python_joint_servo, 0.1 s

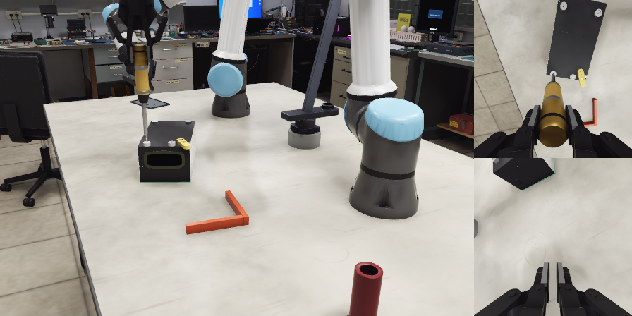R joints -31 -8 128 91 69 90, 394 -361 143, -22 54 -81, 75 -44 -50, 8. L joints 23 8 85 93 90 -80, 512 76 324, 0 -1 -100, -97 24 0, 30. Camera 755 1112 471, -40 -84 -36, -91 42 1
right.servo_j([-0.537, -0.131, 2.232, 1.588, 1.201, 1.562])
right.gripper.move(0.008)
left.servo_j([0.410, 0.142, 1.480, 1.624, 1.566, -1.401])
left.gripper.move(0.030)

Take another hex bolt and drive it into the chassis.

right.servo_j([-0.642, -0.163, 2.261, 1.637, 1.294, 1.689])
right.gripper.move(0.009)
left.servo_j([0.410, 0.142, 1.478, 1.621, 1.567, -1.401])
left.gripper.move(0.000)
